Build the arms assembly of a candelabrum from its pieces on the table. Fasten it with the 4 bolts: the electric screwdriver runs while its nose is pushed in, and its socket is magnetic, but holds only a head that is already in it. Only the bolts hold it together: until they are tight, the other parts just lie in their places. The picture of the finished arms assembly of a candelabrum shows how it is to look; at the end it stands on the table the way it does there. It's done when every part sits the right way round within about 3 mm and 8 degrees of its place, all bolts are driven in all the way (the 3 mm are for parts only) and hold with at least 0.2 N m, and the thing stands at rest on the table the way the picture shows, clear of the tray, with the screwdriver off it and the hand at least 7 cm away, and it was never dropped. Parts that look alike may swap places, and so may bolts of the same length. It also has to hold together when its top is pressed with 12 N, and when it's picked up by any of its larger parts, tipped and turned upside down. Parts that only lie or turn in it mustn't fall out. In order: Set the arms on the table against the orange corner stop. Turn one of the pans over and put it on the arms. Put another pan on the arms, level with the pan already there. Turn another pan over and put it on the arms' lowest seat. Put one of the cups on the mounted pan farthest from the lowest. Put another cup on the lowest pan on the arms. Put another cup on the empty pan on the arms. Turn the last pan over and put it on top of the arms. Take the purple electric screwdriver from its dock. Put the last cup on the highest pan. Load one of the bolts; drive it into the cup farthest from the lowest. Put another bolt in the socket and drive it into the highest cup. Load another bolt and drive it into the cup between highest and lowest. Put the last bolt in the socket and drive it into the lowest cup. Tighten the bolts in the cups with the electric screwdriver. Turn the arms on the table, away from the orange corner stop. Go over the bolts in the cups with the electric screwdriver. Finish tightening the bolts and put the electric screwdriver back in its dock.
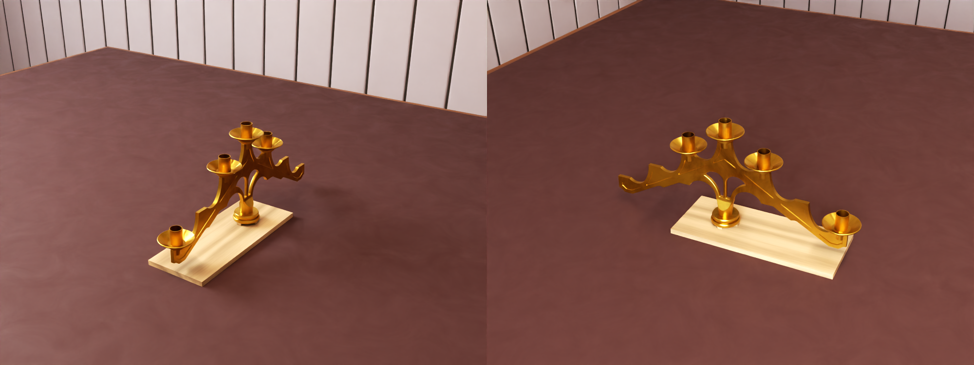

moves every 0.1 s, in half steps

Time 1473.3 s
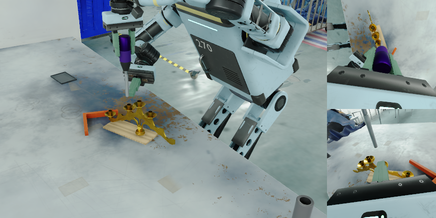C529 R472640526476534409403500526000e458643645 L469600512501600499408501460036e540550483

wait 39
L501498502
L499504511e498494507
L498512520
L499522530
L499530536
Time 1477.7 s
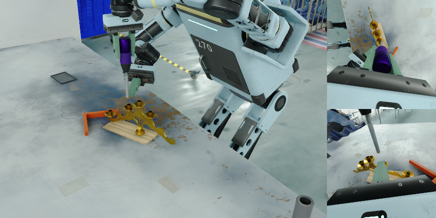C529 R472640526476534409403500526000e458643645 L469603516501600499408501460036e538550485

L500524532
L501516521
L501506510
L501500504
hold
L500498500
